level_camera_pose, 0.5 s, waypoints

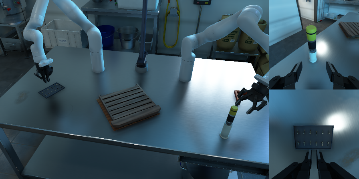R -589 828 1185, 0 100 0, -63 0 -78, 11. L 558 757 829, -69 59 -41, -51 1 86, 62. Camera 914, 0 61 79, 100 0 0
R353707546500600500437500422011 L640689457431559459449501586062

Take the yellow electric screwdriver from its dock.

L637694454431559458448500585062
